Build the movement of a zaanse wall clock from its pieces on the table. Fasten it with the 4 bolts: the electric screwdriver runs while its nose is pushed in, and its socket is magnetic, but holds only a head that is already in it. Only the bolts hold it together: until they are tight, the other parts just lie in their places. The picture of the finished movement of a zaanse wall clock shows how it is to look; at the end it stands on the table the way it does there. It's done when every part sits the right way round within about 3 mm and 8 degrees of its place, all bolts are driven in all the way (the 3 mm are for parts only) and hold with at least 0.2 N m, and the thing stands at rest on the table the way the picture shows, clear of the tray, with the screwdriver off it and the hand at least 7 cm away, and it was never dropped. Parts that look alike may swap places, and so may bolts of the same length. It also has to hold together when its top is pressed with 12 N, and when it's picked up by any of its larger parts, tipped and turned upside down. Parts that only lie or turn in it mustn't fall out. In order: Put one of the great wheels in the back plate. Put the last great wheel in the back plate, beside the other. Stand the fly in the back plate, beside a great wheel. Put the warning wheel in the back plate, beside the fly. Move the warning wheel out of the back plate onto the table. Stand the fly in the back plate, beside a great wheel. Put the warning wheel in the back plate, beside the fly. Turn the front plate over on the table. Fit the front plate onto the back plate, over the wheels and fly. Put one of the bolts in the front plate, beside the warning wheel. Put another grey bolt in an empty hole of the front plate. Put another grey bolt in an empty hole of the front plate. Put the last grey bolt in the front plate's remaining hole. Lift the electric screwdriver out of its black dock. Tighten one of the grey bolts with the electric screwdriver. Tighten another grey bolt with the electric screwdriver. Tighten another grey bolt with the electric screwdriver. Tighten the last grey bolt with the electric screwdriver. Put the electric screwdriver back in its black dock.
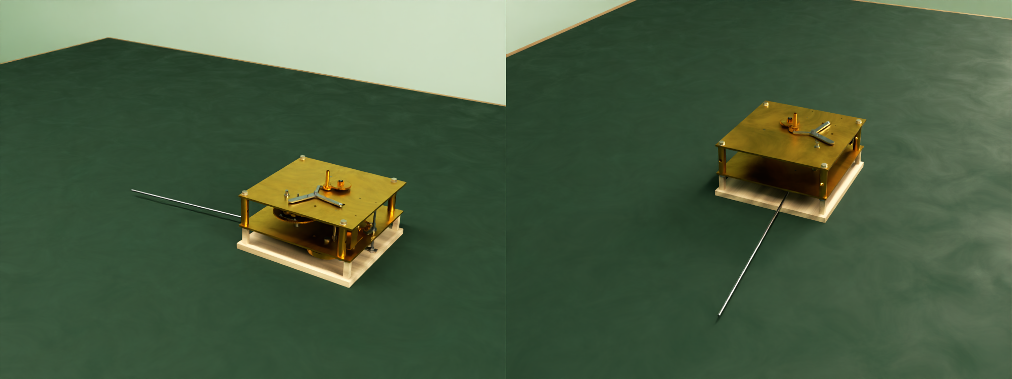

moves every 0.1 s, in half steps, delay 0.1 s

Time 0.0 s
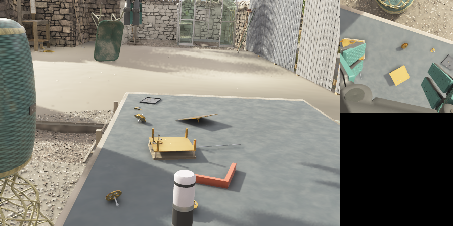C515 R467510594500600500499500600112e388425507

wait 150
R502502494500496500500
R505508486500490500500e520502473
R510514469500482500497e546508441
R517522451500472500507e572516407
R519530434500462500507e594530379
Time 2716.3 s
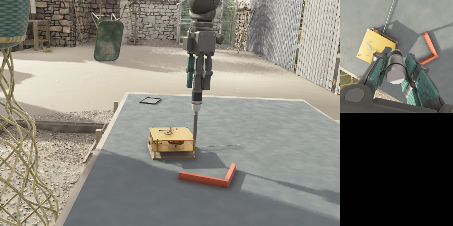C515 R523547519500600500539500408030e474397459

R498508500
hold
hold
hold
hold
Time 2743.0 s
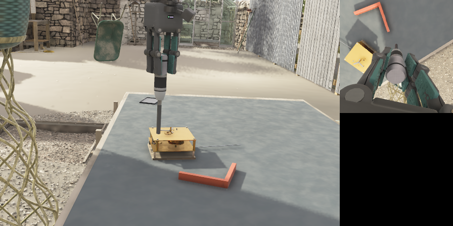C515 R497530477500600500417500445030e450365452

R512492398500562500500
R510492400498560500500
R512490400498560500500
R512490400498560500500
R510490398498562500500
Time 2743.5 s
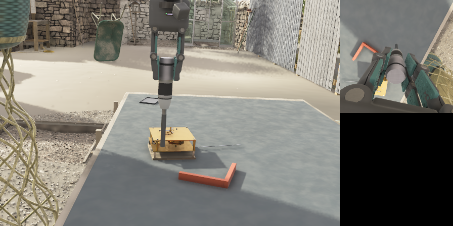C515 R500528449500600501400500501030e443365439

R510490398498562500500
R512490398498560500500
R512490400498560500500
R512490400498560500500
R512490400498560500500
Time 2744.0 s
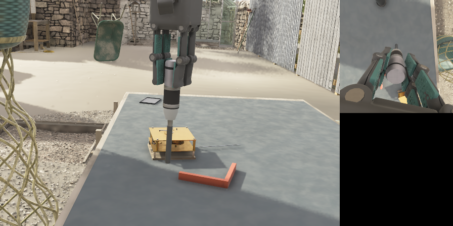C515 R503526420499600501418499557030e439367430

R512490400498562500500
R510490398498562498500
R508490399498560498500
R508490401498560500500
R509494411498556500500
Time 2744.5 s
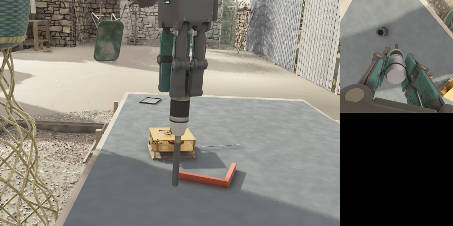C515 R506524392500600500463500593030e438371423

R510502425498548500500
R506512443498536500500
R504518465498522498500
R500520482498512498500
R499514494
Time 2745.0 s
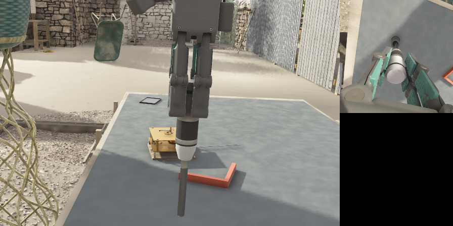C515 R508527375500600500498500600030e442379420

R498510502500500500500
hold
hold
hold
hold
hold
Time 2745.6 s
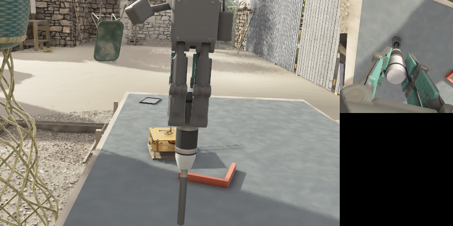C515 R508530374500600500499500600030e443381419

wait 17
R500498502
R500502502
R502510502
R502520502
R502528502
R502536502
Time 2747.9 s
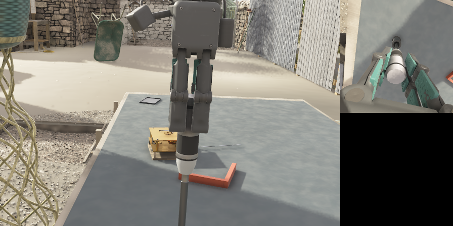C515 R508533374499600500499500600030e444383419

R500540502
R498544502
R500540502
R498534502
R498526502
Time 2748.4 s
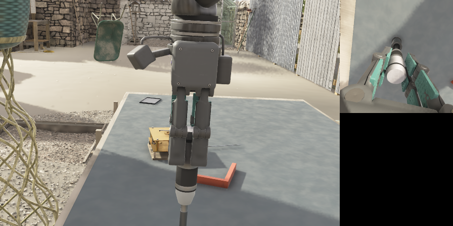C515 R509545374499600500499500600030e448392416

R498518502
R500508502
hold
hold
hold
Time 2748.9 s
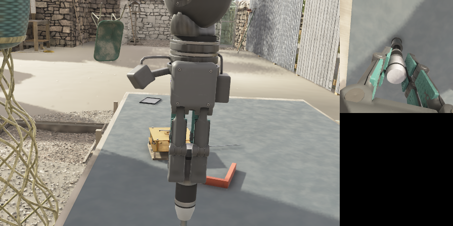C515 R509550374500600500499500600030e449395415

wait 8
R498498502
R498500504
R498502504
R500504502
R500506502
R498508502
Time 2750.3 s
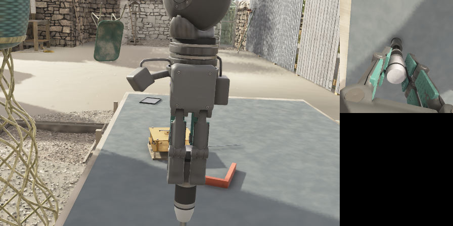C515 R509551375500600500499500600030e450397415

R498506502
R500506502
R500506502
R498506502
R498506502
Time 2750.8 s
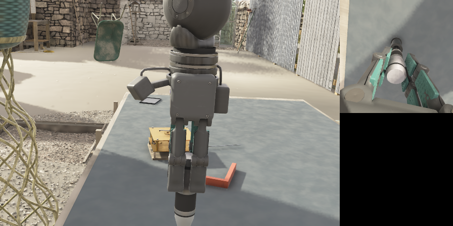C515 R509554375500600500499500600030e451398415

R498508500
R498508500
R500506502
R500506502
R500506502
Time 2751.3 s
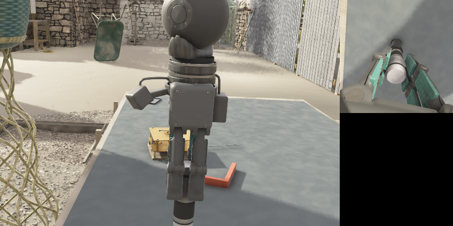C515 R509557375500600500499500600030e451401414

R500506502
R498506502
R498506502
R500502502
R500500502
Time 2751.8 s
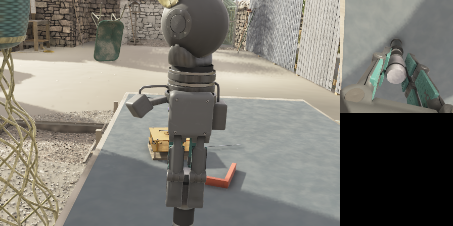C515 R509560375499600500499500600030e452403414

hold
R500500502
hold
R502500502
R502500502
R502502502
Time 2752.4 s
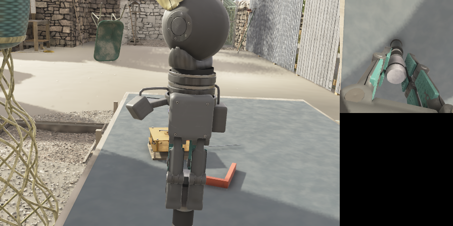C515 R509560375499600500499500600030e452403414

hold
R500498502500500500500
hold
R500498502500500498500
hold
hold
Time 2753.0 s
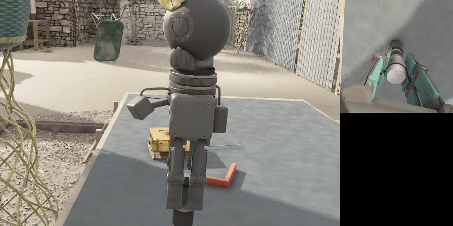C515 R509560375499600499499501600030e453403414

hold
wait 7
R502498502500500498515
R502498502500500498514
hold
hold
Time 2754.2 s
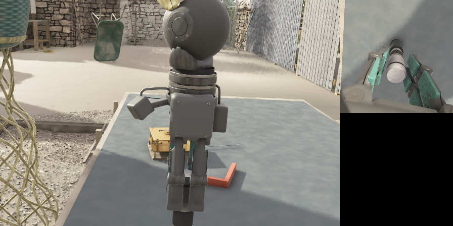C515 R509560375499600499499501600046e453403414

hold
hold
hold
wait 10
R500496502500500500505
R500492502
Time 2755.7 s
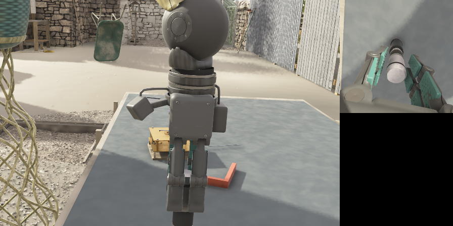C515 R509560375500600499499501600044e452403414

R498482502
R498470502
R498454502
R498440502
R500434502
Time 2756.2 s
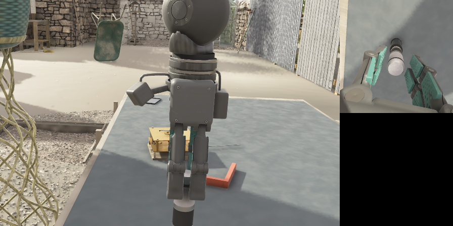C515 R509554375500600499499501600049e450398415

R500436502
R500446500
R500464500
R498480502
hold
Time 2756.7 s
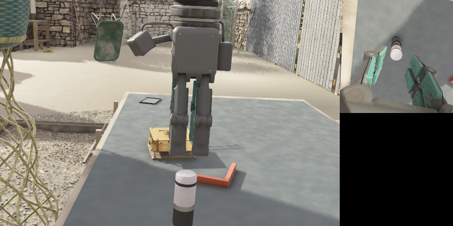C515 R509539375500600499499501600049e446387417

hold
hold
R500498500
hold
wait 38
R505498508 B500500506
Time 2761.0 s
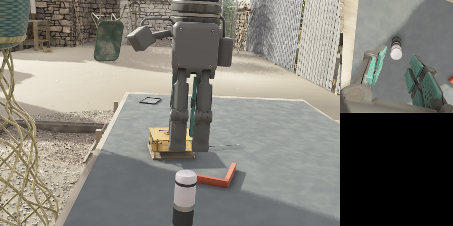C515 R509538375500600499499501600049e446387418

R520498522500496500500 B500500519
R545498546500492500500 B500500533
R560498570500490500500 B500500545
R560498579498490500500 B500500556
R549496578498490500500 B500500564
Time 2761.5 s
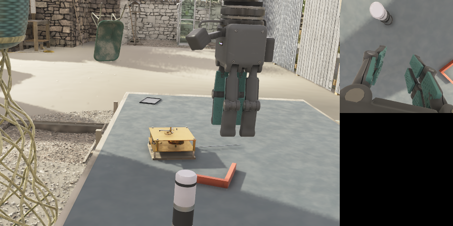C515 R537538406500600500482500598049e469387443

R535492569498492500500 B500500569
R523494556500494500500 B500500572
R513498536500496500500 B500500572
B500500567
R496502483 B500500560
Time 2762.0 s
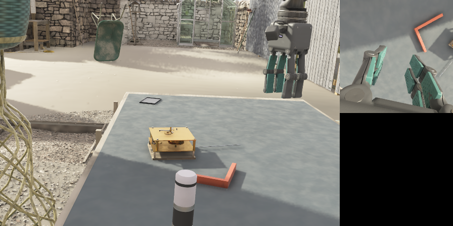C515 R570537472499600499453501588049e491389480

R490504451503504499500 B500500551
R486504433503508499500 B500500539
R482498426500510500500 B500500525
R478494416500510500500 B500500512
R474496411501510498500
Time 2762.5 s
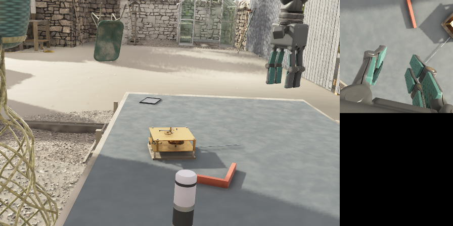C515 R578538500500600499443500582049e499388499

R478500419501510498500
R485502447
R496500476499504502500
R498496495
hold
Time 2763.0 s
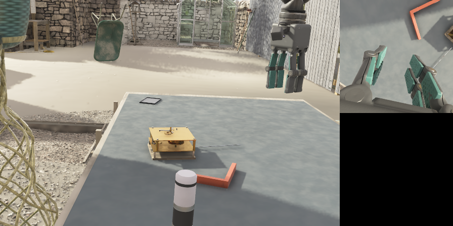C515 R574538484500600500448500586049e498387489

hold
hold
hold
hold
hold
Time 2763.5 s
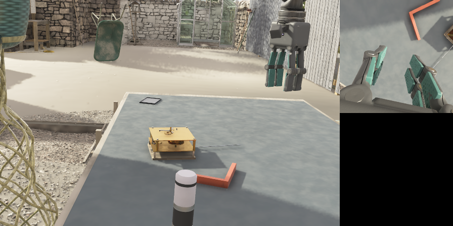C515 R573537484500600499449500586049e497387489

hold
hold
hold
hold
hold
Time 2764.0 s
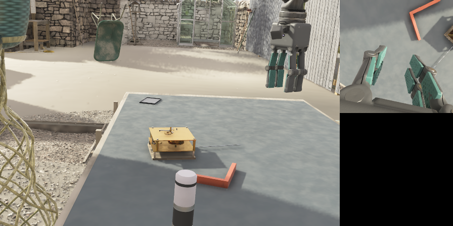C515 R573538484500600499449500586049e497387489

R500500500
R497498503
R491500509499498502500
R479504517497496505500e502500510
R468512527494492508500e503500517
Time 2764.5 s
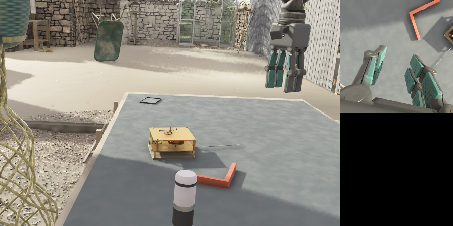C515 R573538485499600499448500585049e498387489

R455518536492488512500
R440522545490484517500e506502536
R428522551486482520500e506504536
R416524554485478522500e506504545
R407526554482474525500e508506554
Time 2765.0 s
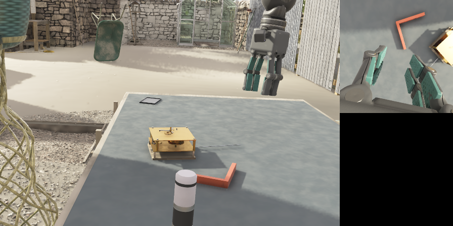C515 R559543495486599490438499578049e499387497

R398524554478472525500e507508561
R392522552476470524500e506510564
R390520548474466523500e506512569
R390514542470460522500e504516572
R392512538468458521500e502518576
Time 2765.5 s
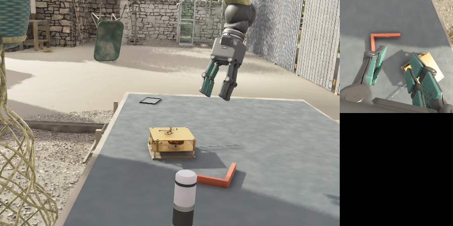C515 R531550509472589464419498558049e500389514

R398508535470456517500e500522577
R405506533471452515500e500522577
R412502532473450512500e497524578
R421502534475450506500e493526576
R429502535480448504500e490528575
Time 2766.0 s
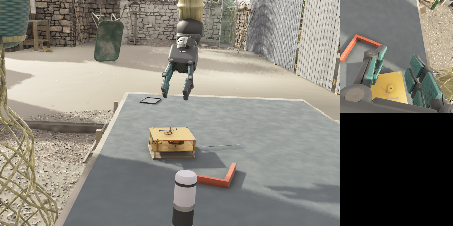C515 R504552518485570430402496518049e500394536

R434502538484448501500e489526572
R441502541489450499500e489526567
R445504543494452499500e488528565
R447504544498454499500e486526560
R449504545501456498500e486526553
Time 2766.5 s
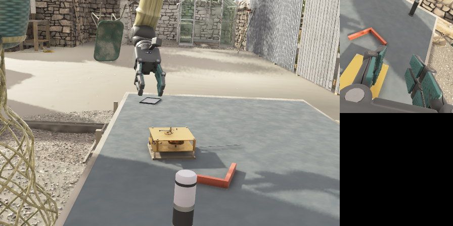C515 R487553529522560423405495469049e497401556

R453504544503460499500e486524549
R457504542504466500500e487520542
R461504537506472501500e489516534
R466504531506476501500e489514528
R471504524506482501500
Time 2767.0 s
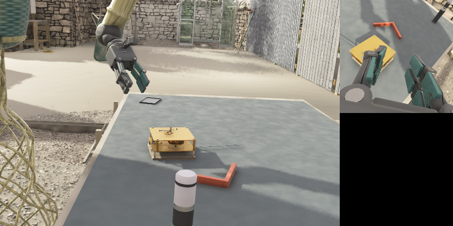C515 R474554541548562438422498438049e493407569

R481502518504488500500e495506515
R489500510504492500500
hold
R500500500500500500500
hold
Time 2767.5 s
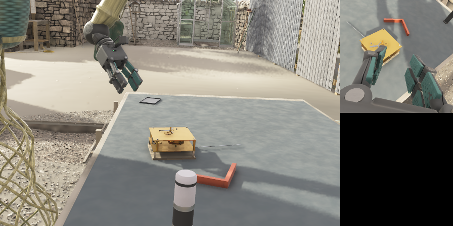C515 R469555545554564446429500429049e491410573

hold
hold
hold
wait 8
R498502499500500500505
R500510500
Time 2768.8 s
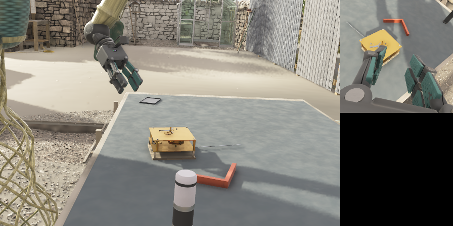C515 R469555545554564446429500430049e491409573

R500524500
R499546502e508550510
R497564501
R499580502
R497586501e510590518
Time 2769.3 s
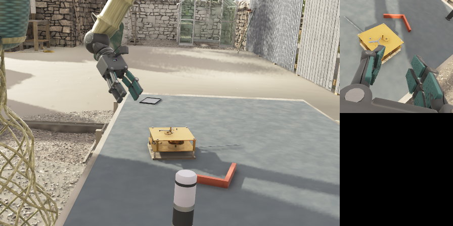C515 R469564545554564445429500430054e492420576

R497574501500500500505
R499554497
R502530496498500499500
R502510496494500495497
R504500495492500490500
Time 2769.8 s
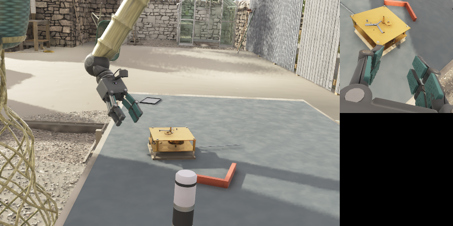C515 R469582545554563445429500430059e493438580

R507498494490500489500e489522519
R507504494489500491500
R505512494491500491500
R502524496493500492500
R501530498
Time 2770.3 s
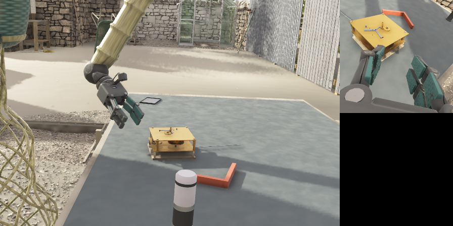C515 R471583543559553439428500430056e490445585

R498536499e497542503
R498538499
R500536500
R501528503e498528499
R497522501
